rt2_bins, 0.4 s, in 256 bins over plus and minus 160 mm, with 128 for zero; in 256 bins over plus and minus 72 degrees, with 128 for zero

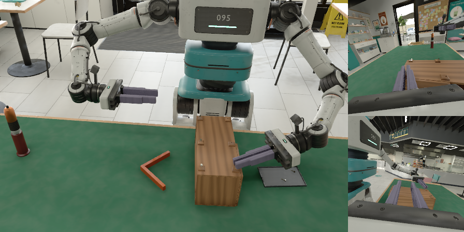R 387 -220 267, 0 100 0, 100 0 0, 34. L 569 63 165, 33 -92 -22, -94 -34 1, 6. Base. Camera 1275 -68 813, -82 -8 -57, -10 99 1

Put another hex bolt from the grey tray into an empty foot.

0 128 128 128 128 128 128 188 127 129 125 122 126 129 255 128 128 128
